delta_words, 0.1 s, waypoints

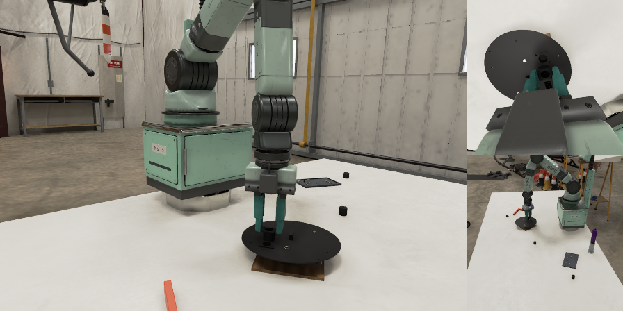R 77 263 640, 0 100 -1, -97 0 24, 30. Camera 1091, 0 19 98, 100 -2 0

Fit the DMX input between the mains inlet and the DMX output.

R left 1 down 2 away 3 ccw 1 close 30
